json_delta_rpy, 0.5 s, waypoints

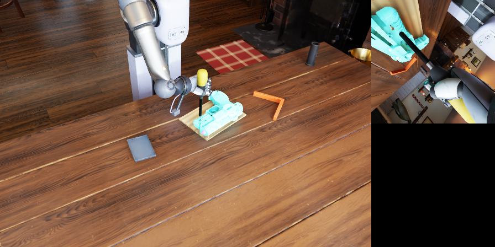R 502 -66 193, 56 80 -22, -83 53 -17, 0, tips 31 50 88, 16 28 67, 5 26 65, -7 22 61. Base. Camera 1259 -654 884, -63 39 -67, 52 85 1

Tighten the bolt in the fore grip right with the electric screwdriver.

{"arm": {"position": {"x": 4.5, "y": -5.3, "z": -8.1}, "rotation": {"roll": -0.3, "pitch": 0.3, "yaw": -0.5}, "thumb": {"thumb_x": -2.8, "thumb_y": 11.5, "thumb_z": -6.8}, "index": {"index_x": 0.3, "index_y": 9.0, "index_z": -25.9}, "middle": {"middle_x": 0.6, "middle_y": 9.4, "middle_z": -24.1}, "ring": {"ring_x": -1.4, "ring_y": 14.0, "ring_z": -22.0}}, "base": {"forward": 0.1, "left": 0.0, "turn_left": 0.0}}
